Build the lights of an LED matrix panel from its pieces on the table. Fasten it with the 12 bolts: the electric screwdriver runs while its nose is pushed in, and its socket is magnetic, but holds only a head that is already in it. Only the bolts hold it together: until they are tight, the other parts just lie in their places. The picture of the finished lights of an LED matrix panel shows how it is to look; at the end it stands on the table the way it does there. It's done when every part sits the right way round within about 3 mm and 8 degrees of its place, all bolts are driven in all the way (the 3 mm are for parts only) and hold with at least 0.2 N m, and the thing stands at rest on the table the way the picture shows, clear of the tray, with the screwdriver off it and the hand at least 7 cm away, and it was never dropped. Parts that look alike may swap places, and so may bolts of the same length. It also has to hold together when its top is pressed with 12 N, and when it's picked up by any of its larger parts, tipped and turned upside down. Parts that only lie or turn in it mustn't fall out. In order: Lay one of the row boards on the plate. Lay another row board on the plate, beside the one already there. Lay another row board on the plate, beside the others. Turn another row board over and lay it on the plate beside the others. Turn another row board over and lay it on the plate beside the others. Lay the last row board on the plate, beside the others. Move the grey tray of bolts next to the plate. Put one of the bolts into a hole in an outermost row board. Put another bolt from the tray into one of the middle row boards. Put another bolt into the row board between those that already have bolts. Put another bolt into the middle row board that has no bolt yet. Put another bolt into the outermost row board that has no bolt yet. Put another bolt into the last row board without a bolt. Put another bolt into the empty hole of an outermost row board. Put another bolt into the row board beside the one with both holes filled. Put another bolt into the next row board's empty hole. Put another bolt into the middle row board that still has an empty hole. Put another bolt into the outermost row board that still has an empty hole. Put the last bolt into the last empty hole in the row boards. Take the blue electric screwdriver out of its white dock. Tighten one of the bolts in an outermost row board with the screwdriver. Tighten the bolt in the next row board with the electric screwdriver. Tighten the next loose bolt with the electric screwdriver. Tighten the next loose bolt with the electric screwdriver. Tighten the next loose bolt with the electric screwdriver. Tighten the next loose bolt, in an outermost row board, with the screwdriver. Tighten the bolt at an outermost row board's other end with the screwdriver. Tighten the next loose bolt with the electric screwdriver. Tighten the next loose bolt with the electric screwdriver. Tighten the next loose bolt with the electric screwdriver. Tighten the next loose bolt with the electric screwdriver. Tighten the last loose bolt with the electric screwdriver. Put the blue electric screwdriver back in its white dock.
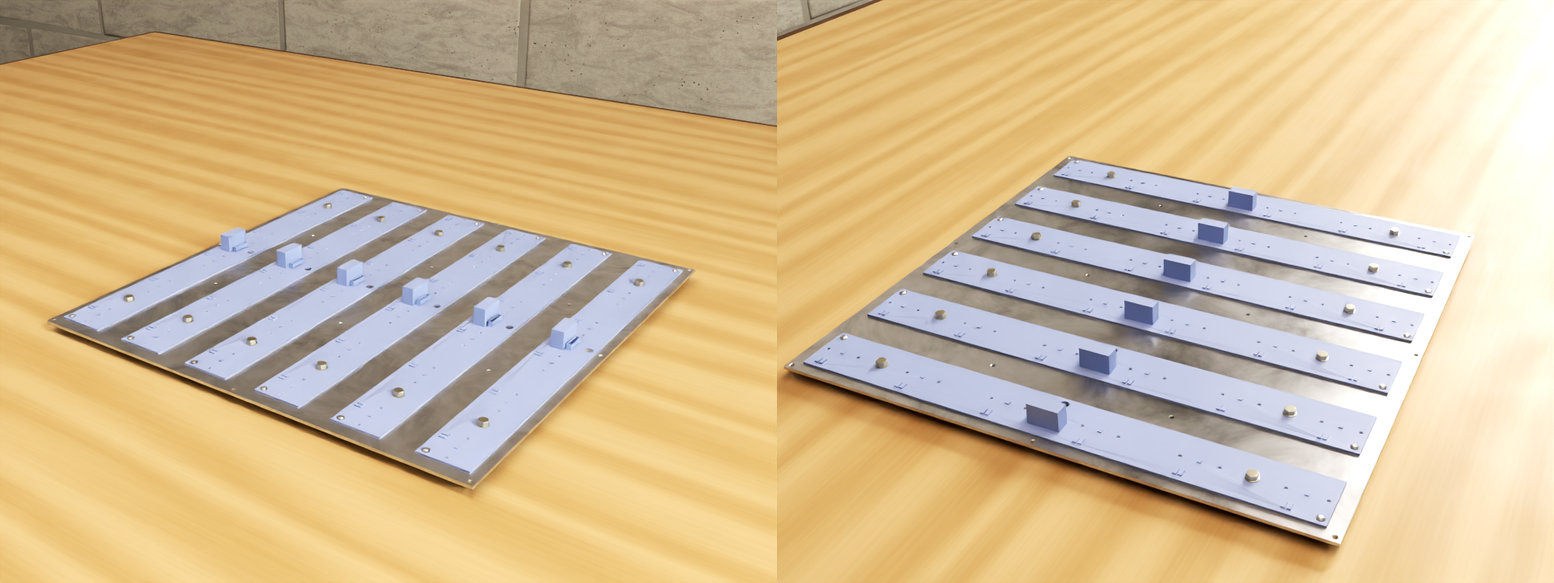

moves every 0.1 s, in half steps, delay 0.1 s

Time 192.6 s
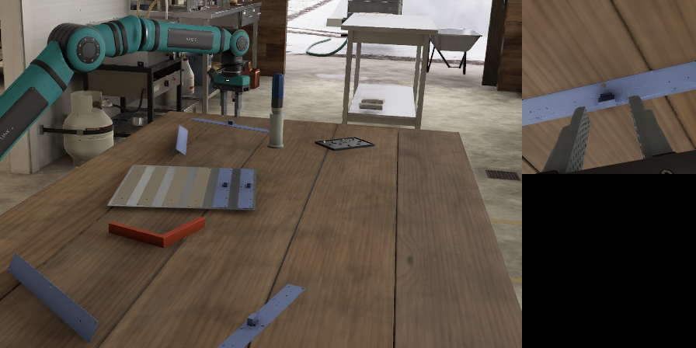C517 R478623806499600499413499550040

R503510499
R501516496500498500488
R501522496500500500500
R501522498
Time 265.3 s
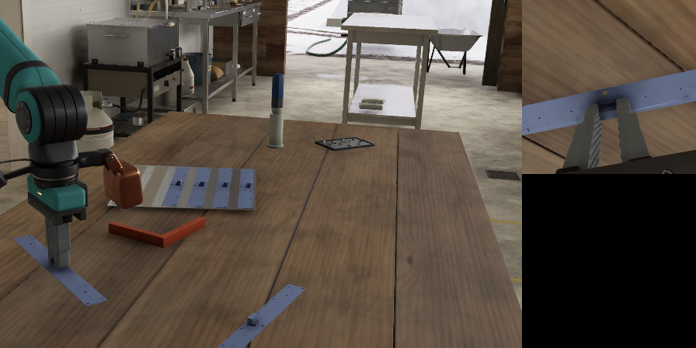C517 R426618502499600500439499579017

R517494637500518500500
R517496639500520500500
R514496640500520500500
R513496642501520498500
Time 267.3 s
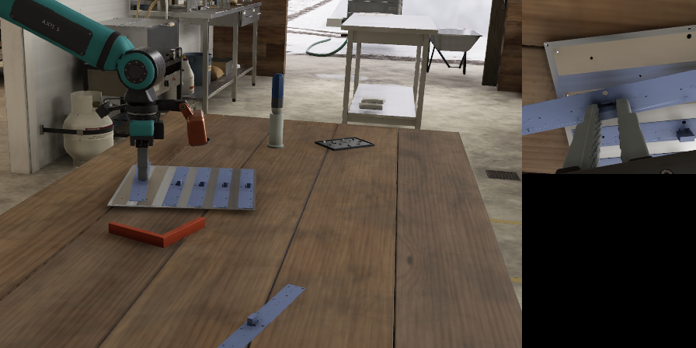C517 R440617615499600500489500599017

R514510606501514498500
R512522577501510498500
R507532545
R503534520
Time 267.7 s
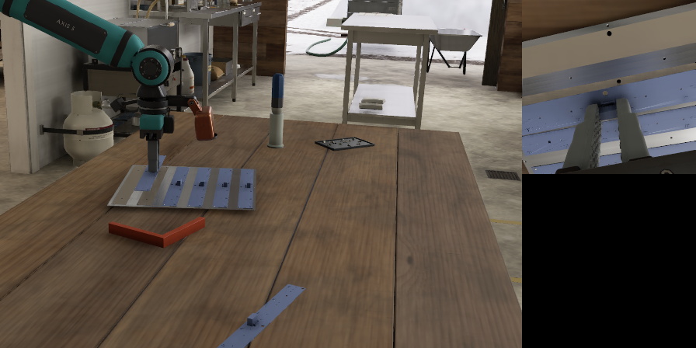C517 R442619633499600500498500600017

R500528506
R499518502
hold
hold
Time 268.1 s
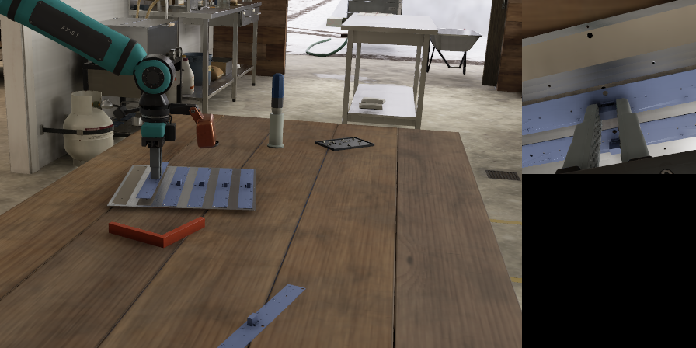C517 R443624636499600500499500600017

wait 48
R499500497
R499504497502500501500
R501508496
R501510498
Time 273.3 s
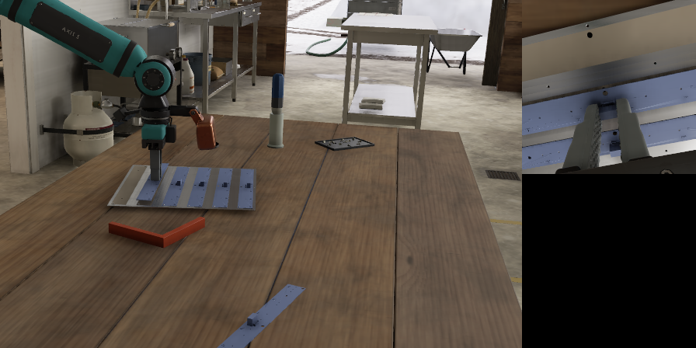C517 R443624635499600500499500600017

R499508497502500501500
R496506499
R496504500
R497506501
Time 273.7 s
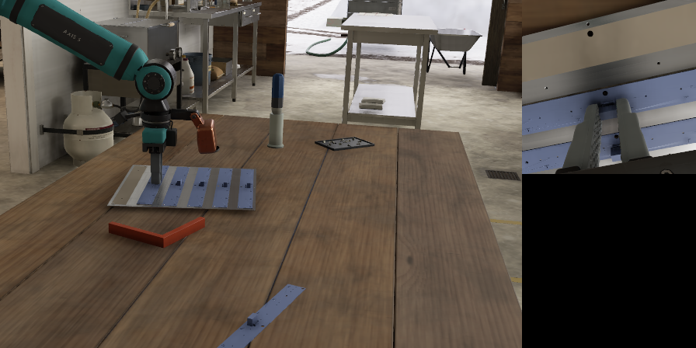C517 R443626635499600501499499600017

R497506501
R498506499
R498508499
hold
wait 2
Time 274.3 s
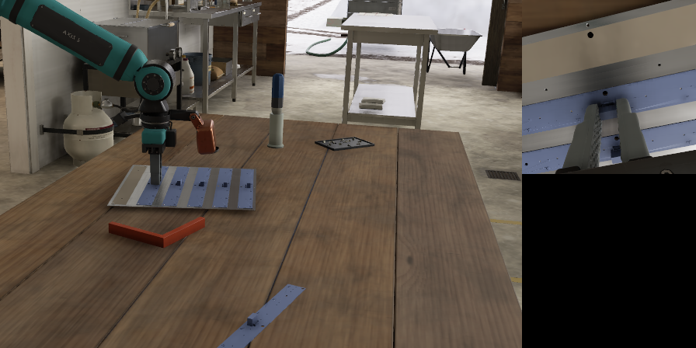C517 R443627635499600501499499600017

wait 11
R498506499502500501515
R498506499502500501509
R499502497500500500505
R498496499
R500492500
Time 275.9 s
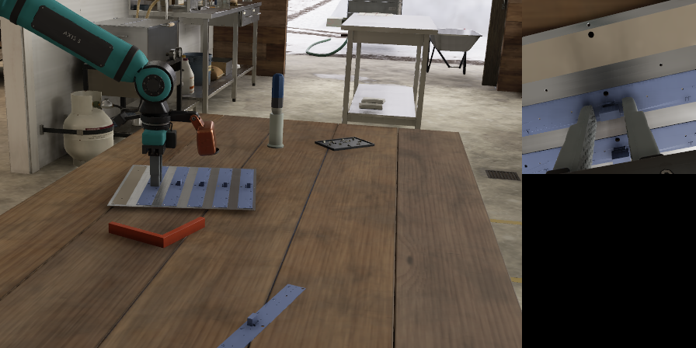C517 R443627635499600501499499600030

R498470499
R498438499
R496410499
R498394499
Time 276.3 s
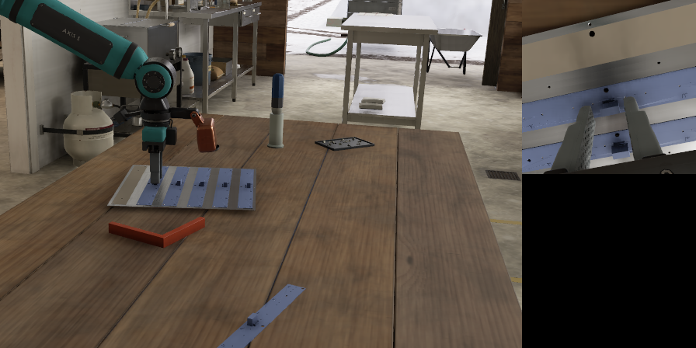C517 R443624635499600501499499600030

R497406501
R497428501
R497458501
hold
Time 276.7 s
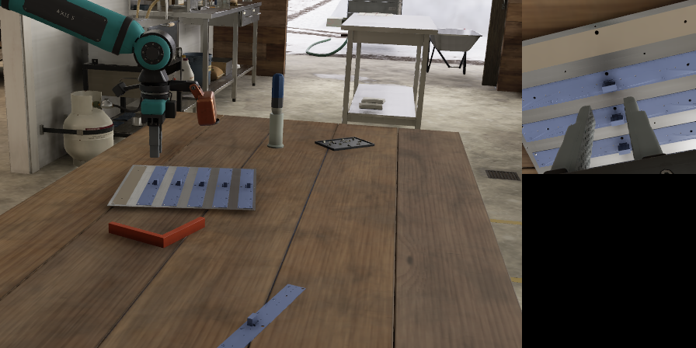C517 R443610635499600501499499600030

hold
hold
hold
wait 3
B500499500
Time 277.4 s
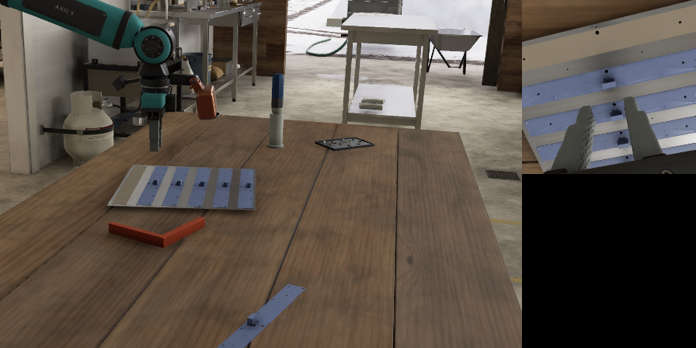C517 R443607635499600501499499600030

B498493500
B495480500
R497496497 B492466500
B490454500
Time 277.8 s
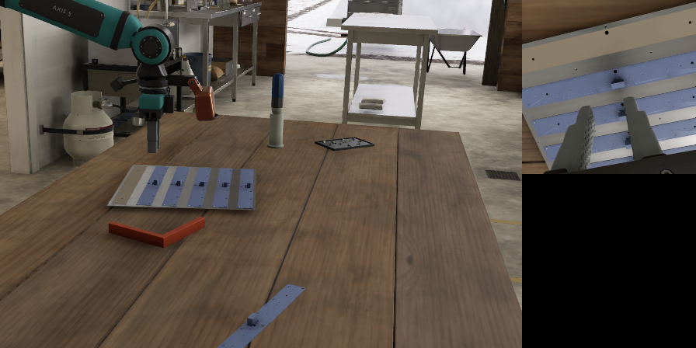C517 R442607632499600501499499600030

B488446500
B486441500
B486441500
B487444500
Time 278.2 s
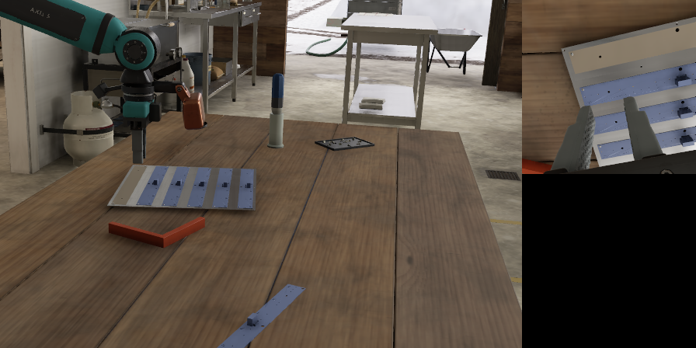C517 R437606606499600501499499600030

B489452499
B491462499
B494475500
hold
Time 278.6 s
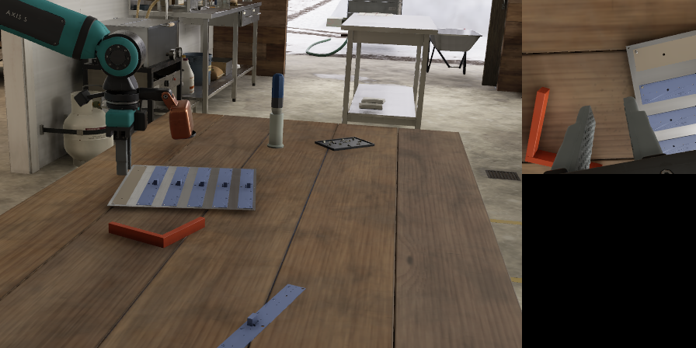C517 R434606586499600501499499600030

hold
hold
hold
hold
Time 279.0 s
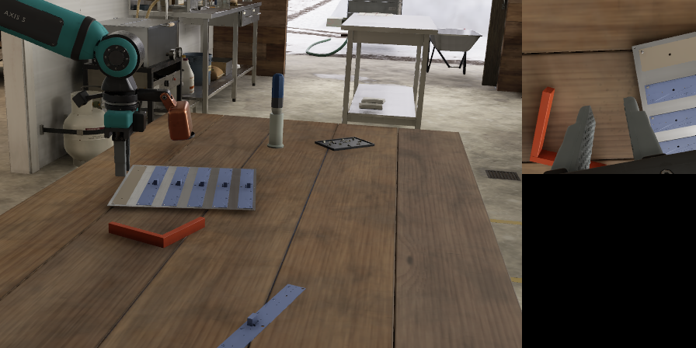C517 R434607586499600501499499600030

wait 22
R498496499
R501492498
R507492488500502500500
R517492470500504500500
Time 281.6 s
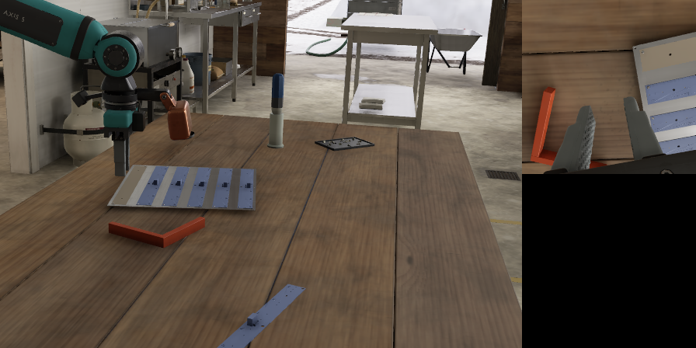C517 R434606586499600501499499600030

R532498444500506500504
R546502417500510500500
R558506396500512500500
R567508384498514499500
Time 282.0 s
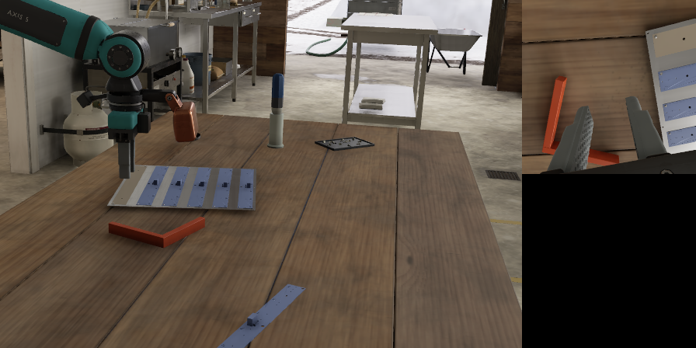C517 R438606578499600501502499600034

R572510380498516499500
R576508381498516499500
R577506384498516499500
R577508386498516499500
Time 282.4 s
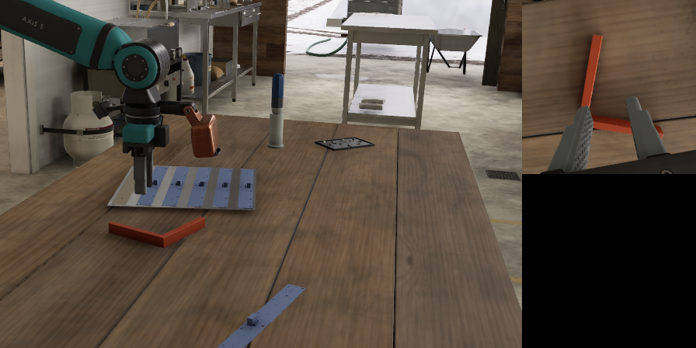C517 R450607560499600502510499599034

R573510384498514499504
R570512381498514499500
R569512378498514499500
R573510378498516499500
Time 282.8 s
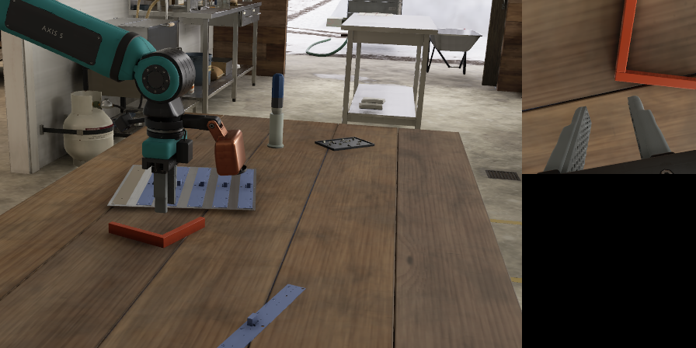C517 R461609543499600501518499598038

R575508379498516499500
R574508380498516499500
R574510380498516499500
R574512380498516499500
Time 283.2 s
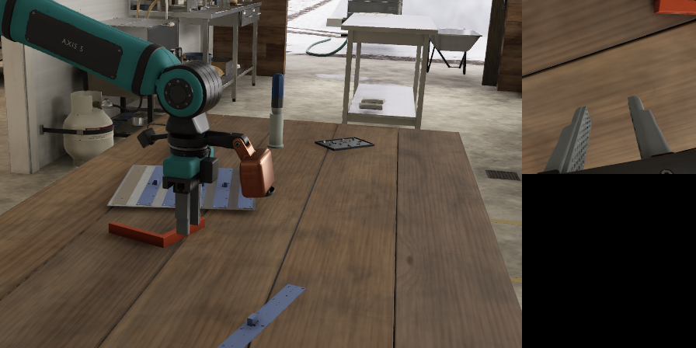C517 R473611524499600501526499597038

R575514379500514500500
R573512378500514500500
R572512380498514499505
R569512383498516499500
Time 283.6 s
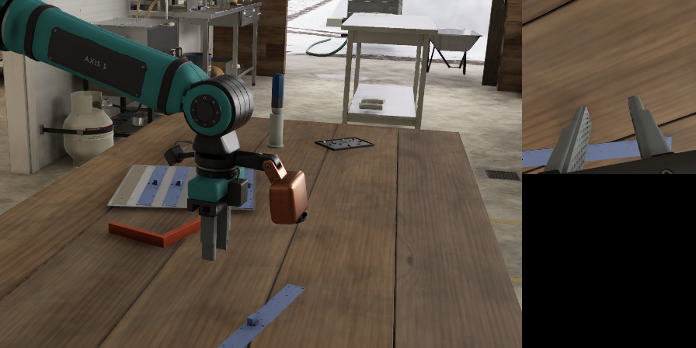C517 R486613504499600502534499594038

R565518394498514499497
R552528413498512499500
R538534437
R521532465
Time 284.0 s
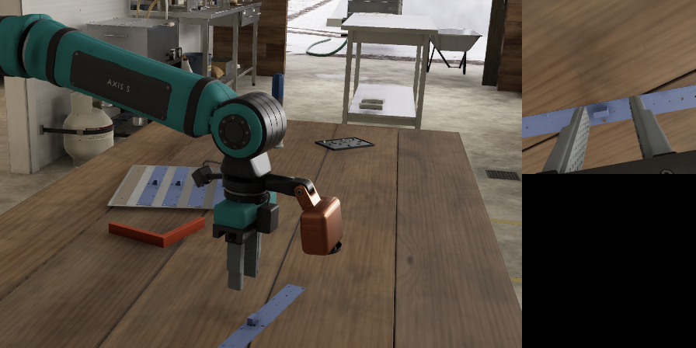C517 R498617483499600501543499590040

R508524484
hold
hold
hold
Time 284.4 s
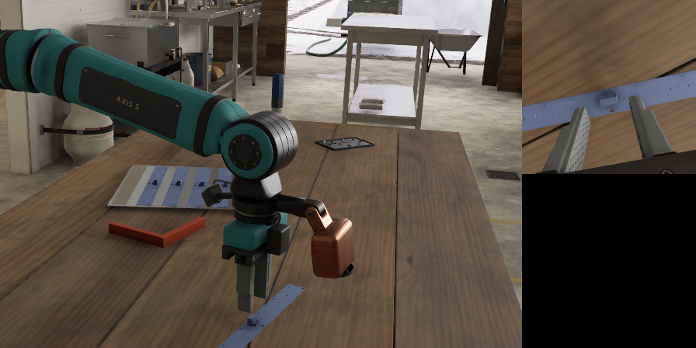C517 R501622479499600501544500590040

R499498502
hold
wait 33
R497500501
R499504502501502498503
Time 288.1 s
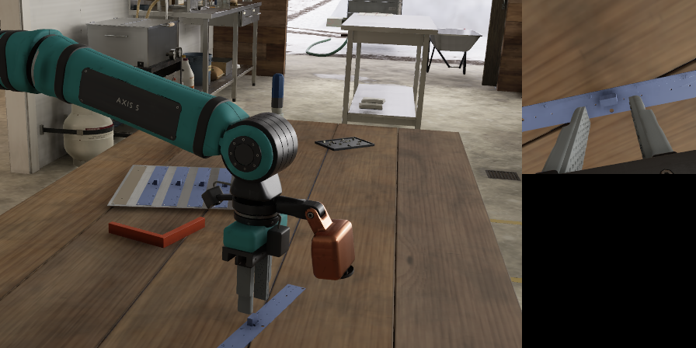C517 R501622479499600501544500590040

R499512504
R499518504501502498487
R496524505500500500500
R497524503500500500485
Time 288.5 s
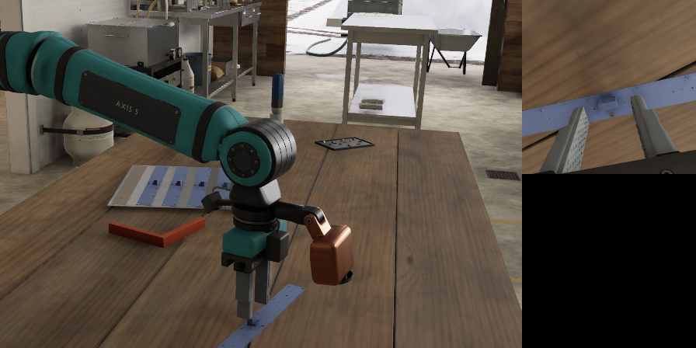C517 R501625479500600501545499589033

R497520501
R498514499
hold
hold
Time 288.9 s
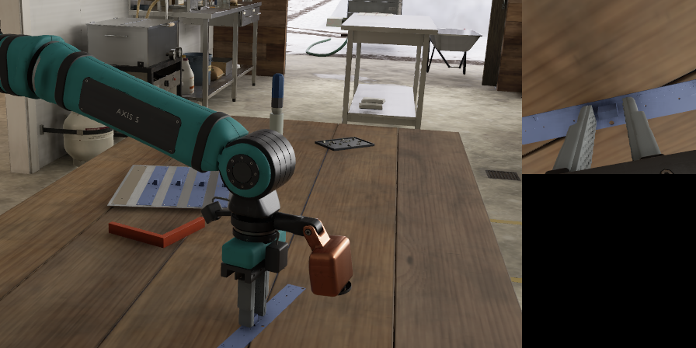C517 R501628479500600501545499589028

R497498501500500500472
hold
hold
hold
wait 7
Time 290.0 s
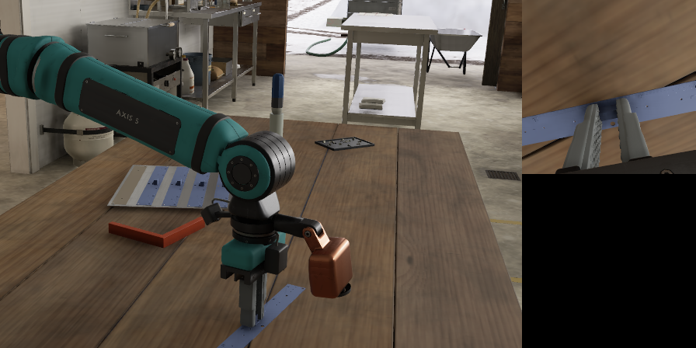C517 R501629479499600501545499589017

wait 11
R499492502
R499480502
R501462503
R501440503
R497434507500496500500
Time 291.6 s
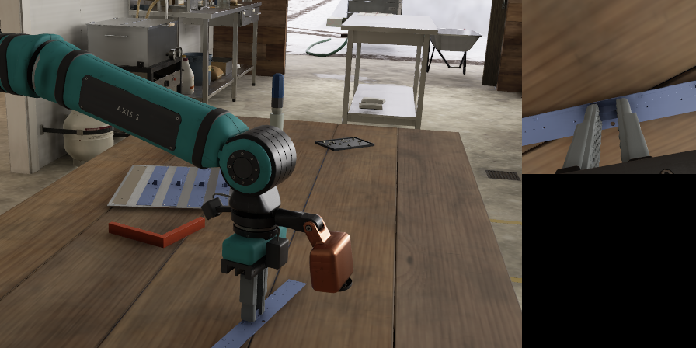C517 R501627479499600501545499589017

R492446516500488500500
R484468530500478500500
R478484547500468500500
R471492562500460500500
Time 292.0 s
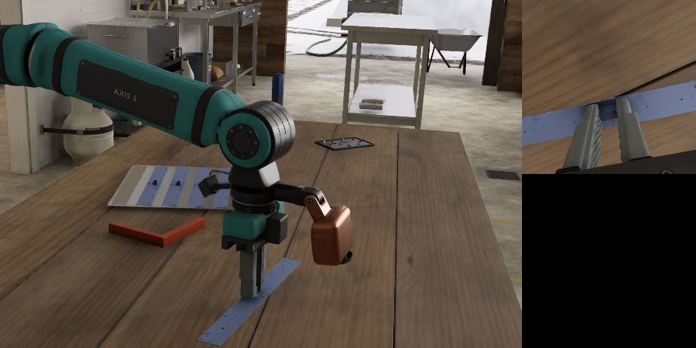C517 R500618482499600501538499593017

R468492569500456500500
R465494572500452500500
R464496574500452500500
R463500576500452500500
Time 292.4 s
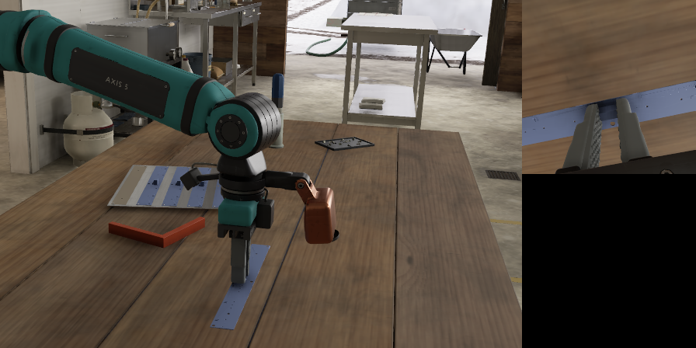C517 R495618493499600501514499599017

R464500579500452500500
R464498579500452500500
R463496576500450500500
R466494575503450499500
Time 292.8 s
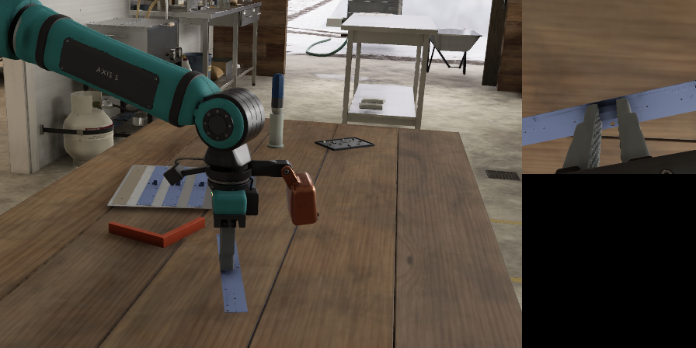C517 R490618503499600500490500599017

R467494577502450501500
R467494577502452501500
R466496579500452500500
R465494577500452500500
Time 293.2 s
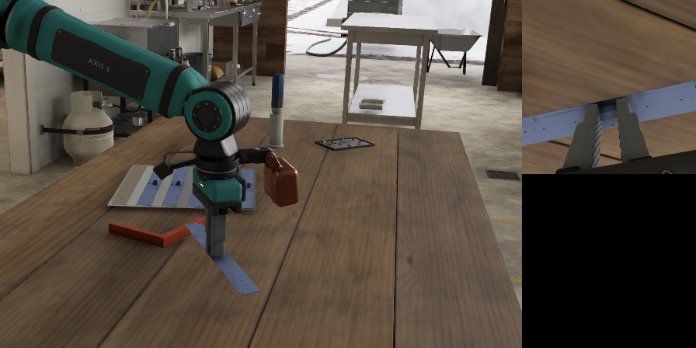C517 R484618517499600501459499591017

R465496572500452500500
R465498572500452500500
R466498573500452500500
R468496575502452501500
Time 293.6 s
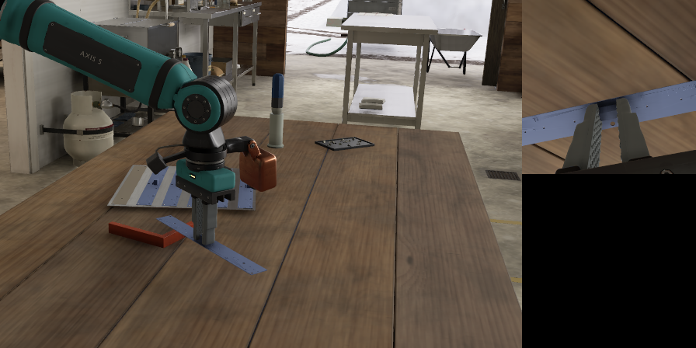C517 R479618528499600500436499577017

R465498577502450501500
R465500577502450501500
R464500579500450500500
R464500579500452500500
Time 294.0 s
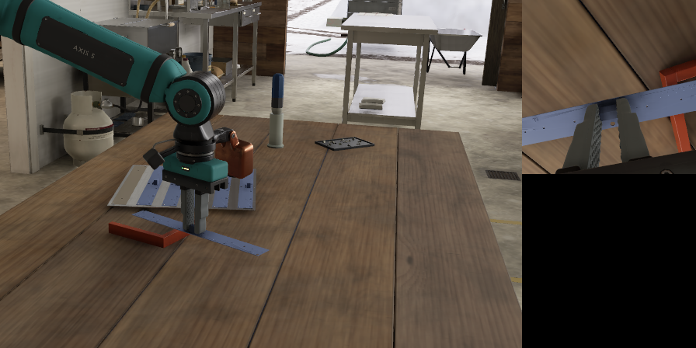C517 R474618539499600500419499559017

R464500579500452500500
R465500577502452501500
R464498574502452501500
R462498573502452501500
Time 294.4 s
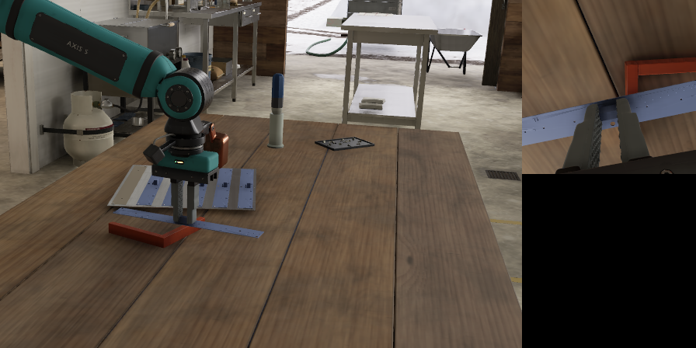C517 R468618553499600500405499531017

R461496575500452500500
R461494575500450500500
R463494576500450500500
R464496574502452501500
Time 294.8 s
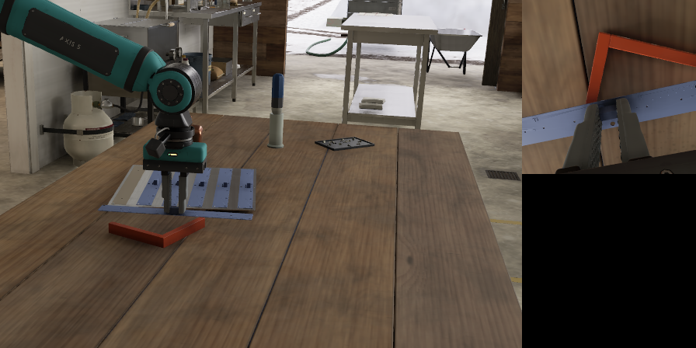C517 R462618565499600499400499504017

R463496576502452501500
R461496575502452501500
R463492576500450500500
R464492574500452500500
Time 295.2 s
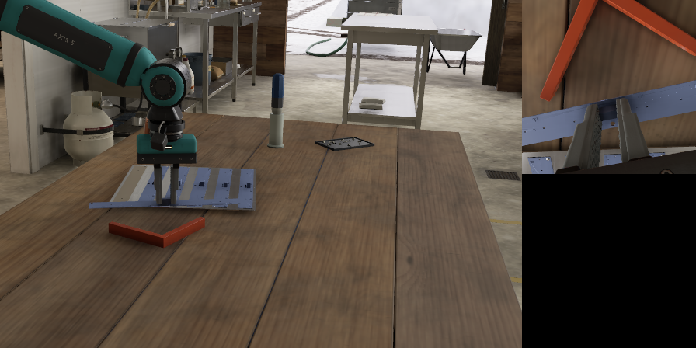C517 R456618577499600500403499477017

R466494575500452500500
R466496573502452501500
R466498573502450501500
R466498573502450501500
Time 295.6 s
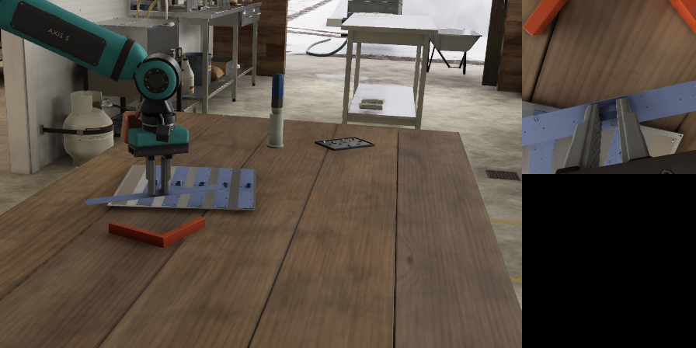C517 R451617589499600499413499451017

R468498575500452500500
R468498575500452500500
R467500577500452500500
R466500575502450501500
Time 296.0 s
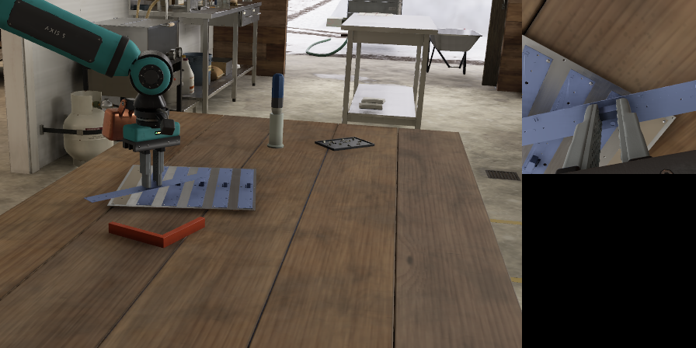C517 R446617601499600499430499429017

R466498575502450501500
R466498575502450501500
R466500573500452500500
R466500573500452500500
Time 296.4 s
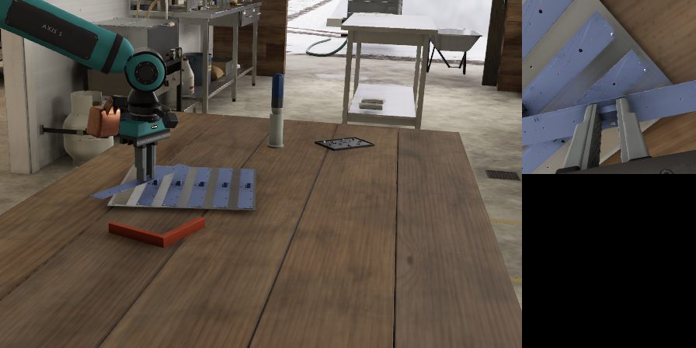C517 R440617613499600499452499412017

R466498573500452500500
R468494574502452501500
R466494573502452501500
R469498567502454501500
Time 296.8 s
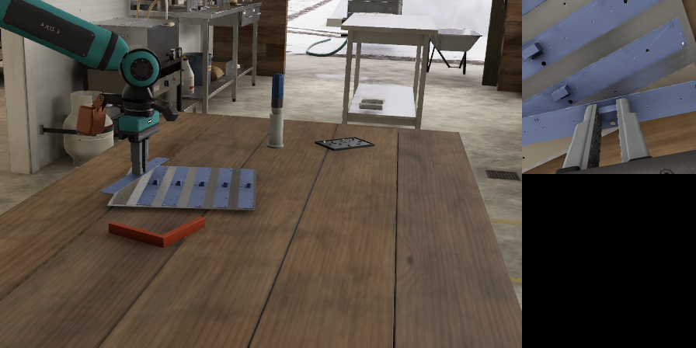C517 R435617625500600499477499403017

R471510560502462501500
R477522545500470500500
R483536528
R489538511
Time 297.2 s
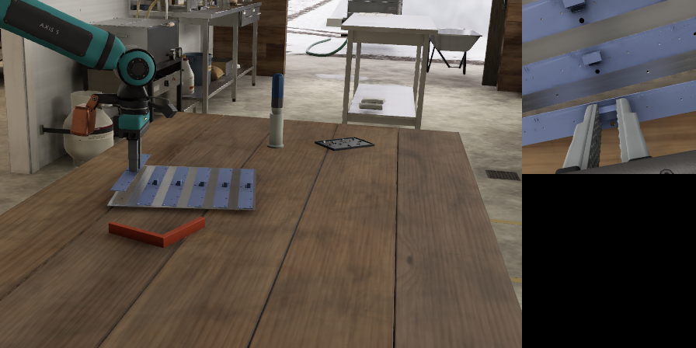C517 R431620635500600499499499400017

R493532502
R496518499503498499500
hold
hold
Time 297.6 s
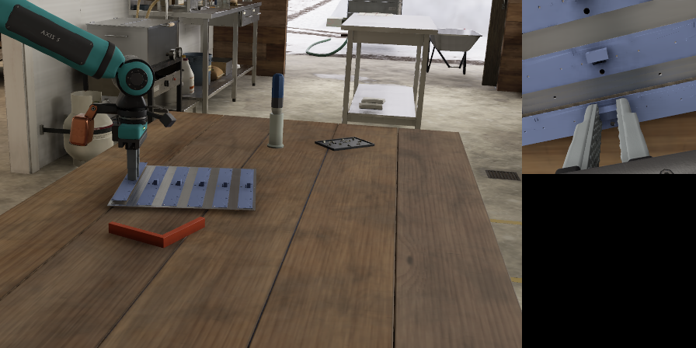C517 R430625636500600499501499400017

R498500499500500500500
hold
hold
hold
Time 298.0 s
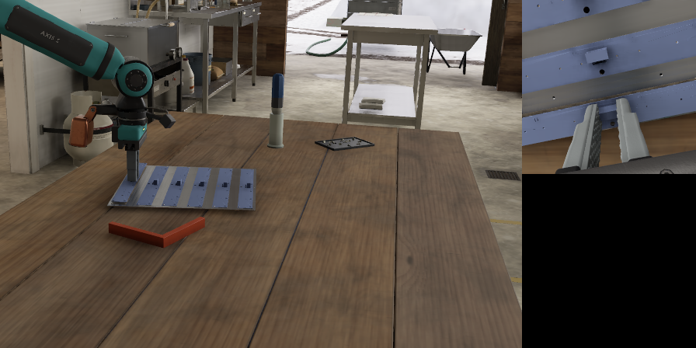C517 R430625636500600500501500400017

R499496497
hold
hold
hold
hold
R498498499
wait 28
R499500497
R499502497
R500504496
R499504497
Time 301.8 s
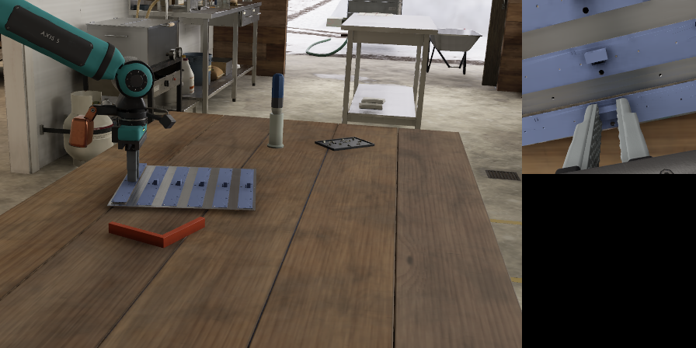C517 R430625635500600500501500400017

R499504497
hold
R500502500
R501502498501500498500
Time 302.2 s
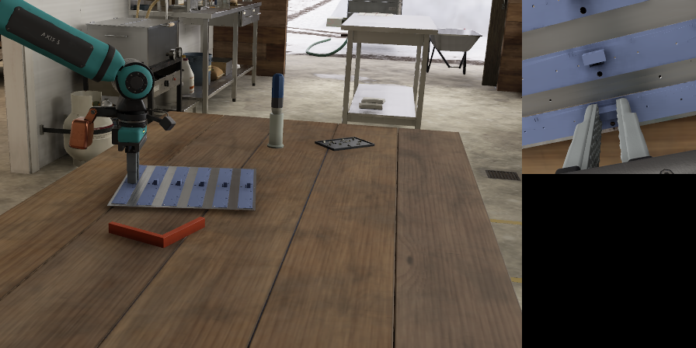C517 R430626635500600500501500400017

R500504500
hold
R500502500500500500500
hold
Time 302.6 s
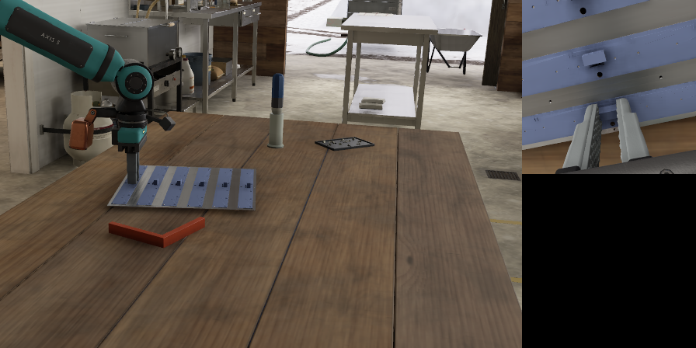C517 R430627635500600500501500400017

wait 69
R500502500
hold
hold
hold
hold
hold
hold
hold
hold
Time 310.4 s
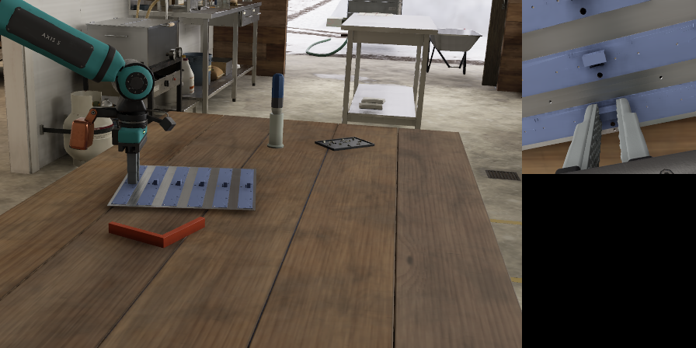C517 R430627635500600499501499400017

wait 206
R498500499
R498500499500500500515
R496498499500500500509
R497496497
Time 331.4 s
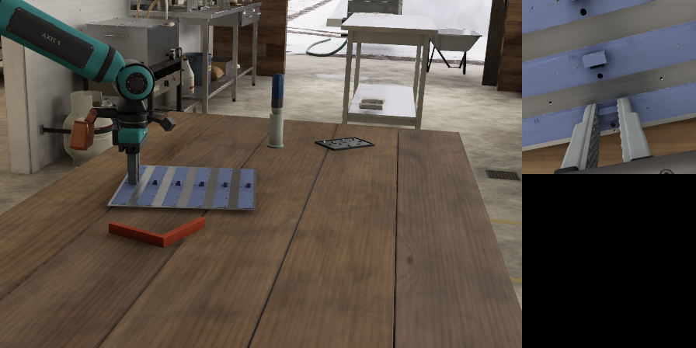C517 R430627635500600499501499400029

R497490497500500500504
R497482497
R498458499
R499430497
